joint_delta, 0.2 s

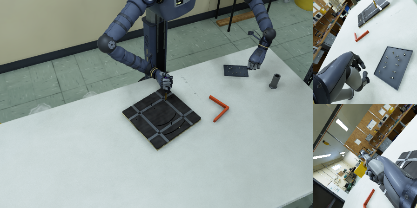R joints 39 70 -108 114 102 86 44, 433 -301 198, 79 60 12, 58 -80 16, 0, tips 66 95 80, 22 36 70, 5 31 61, -11 29 60, -29 43 73. L joints 53 43 -68 77 -84 56 122, 556 189 73, 0 0 -100, -22 97 0, 1, tips 17 -35 106, 18 -59 108, 6 -44 74, -10 -40 66, -21 -39 59. Torso joints 738. Base. Camera 1246 -1119 1369, -49 41 -77, 64 77 0

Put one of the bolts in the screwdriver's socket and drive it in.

R500502500502499499501500t498501500i500500497m500501497r500501497l500500499 L500500500500500500501500t500500500i500500500m500500500r500500500l500500500
